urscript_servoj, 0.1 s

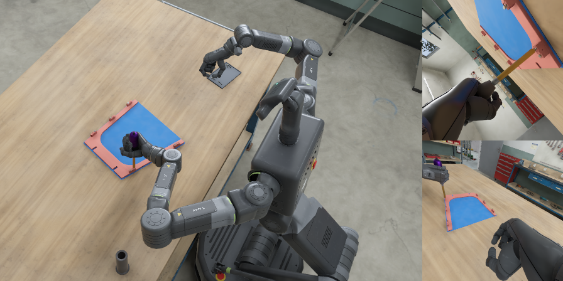R joints 82 78 -56 115 101 -66 22, 452 -274 194, -13 32 -94, 93 36 0, 0, tips 17 36 106, 19 58 108, 6 43 74, -10 40 66, -21 39 60. L joints 98 49 -105 123 -4 -70 6, 597 203 164, 83 55 -10, -53 83 16, 0, tips 36 -63 103, 20 -36 71, 5 -35 71, -9 -30 66, -21 -29 65. Torso joints 185. Base. Camera 1 1030 1631, 17 -57 -80, -89 -44 12
servoj([1.4304, 1.3686, -0.9794, 2.0073, 1.7558, -1.1523, 0.3780]) # right
rq_move(255) # right
set_thumb([0.017, 0.036, 0.106]) # right
set_index([0.019, 0.058, 0.108]) # right
set_middle([0.006, 0.043, 0.074]) # right
set_ring([-0.010, 0.040, 0.066]) # right
set_little([-0.021, 0.039, 0.060]) # right
servoj([1.7122, 0.8603, -1.8375, 2.1399, -0.0622, -1.2136, 0.1086]) # left
rq_move(255) # left
set_thumb([0.036, -0.063, 0.103]) # left
set_index([0.020, -0.036, 0.071]) # left
set_middle([0.005, -0.035, 0.071]) # left
set_ring([-0.009, -0.030, 0.066]) # left
set_little([-0.021, -0.029, 0.065]) # left
set_torso([0.185])
set_base([0.000, 0.000, 0.0000])

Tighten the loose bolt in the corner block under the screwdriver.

servoj([1.4303, 1.3671, -0.9798, 2.0059, 1.7551, -1.1528, 0.3781]) # right
set_index([0.018, 0.058, 0.108]) # right
servoj([1.7033, 0.8606, -1.8428, 2.1365, -0.0762, -1.2137, 0.1092]) # left
set_thumb([0.034, -0.065, 0.102]) # left
set_index([0.021, -0.045, 0.057]) # left
set_middle([0.006, -0.044, 0.054]) # left
set_ring([-0.010, -0.043, 0.053]) # left
set_little([-0.021, -0.040, 0.048]) # left
